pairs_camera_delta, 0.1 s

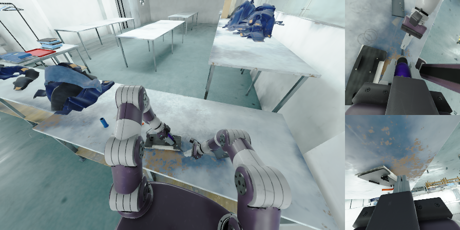R 102 285 837, -63 46 62, -22 66 -72, 2. L -6 166 759, 56 68 47, -1 57 -82, 37. Base. Camera 894, 0 -70 -71

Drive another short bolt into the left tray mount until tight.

R: position x=-4 y=-4 z=-4 grip=-2 | L: position x=+0 y=-1 z=+0 rotation rx=+0.0 ry=+0.0 rz=+0.0 grip=-37 | base forward=+0 left=+0 turn_left=+0.0
